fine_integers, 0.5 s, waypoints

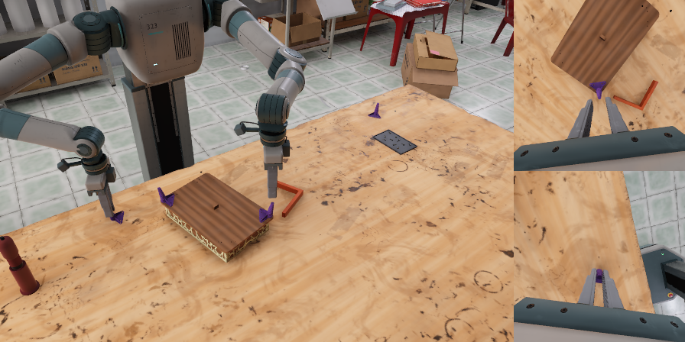R 423 -392 795, -1 0 -100, -90 44 0, 15. L 744 0 927, 0 1 -100, -84 54 0, 30. Base. Camera 1458 -525 1684, -66 44 -62, 55 83 0
42312,-39150,79548,16669,-26580,-52,1464,74416,-8,92656,-14969,27511,163,3028,0,0,0

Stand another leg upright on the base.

43332,-38495,83548,17105,-26244,31,43,73022,3377,92546,-15568,27176,198,3428,1,1,-3
